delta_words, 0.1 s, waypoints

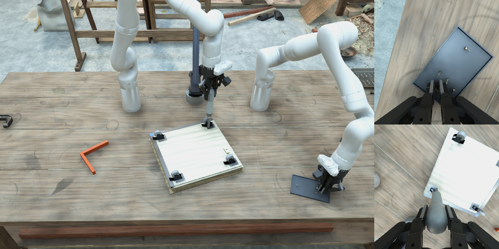R 97 809 1043, 3 100 -3, -72 0 -69, 34. L 530 1018 718, -13 99 -5, -35 0 94, 8. Camera 1812, 0 69 73, 100 0 0

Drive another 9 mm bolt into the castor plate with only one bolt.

R near 2 tipaway 0 close 10 L left 1 down 4 away 1 open 1
